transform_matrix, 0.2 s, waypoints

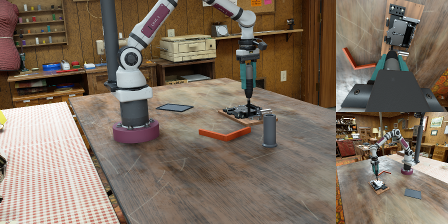R 445 -41 142, 0 -1 -100, 99 11 0, 32. Camera -315 -1402 450, 29 92 -25, 95 -32 -7
matrix: -0.109 0.994 -0.003 0.445 0.994 0.109 -0.014 -0.041 -0.013 -0.004 -1.000 0.142; gripper: 0.032

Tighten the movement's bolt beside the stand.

matrix: -0.110 0.994 0.000 0.445 0.994 0.110 -0.013 -0.041 -0.013 -0.002 -1.000 0.139; gripper: 0.000
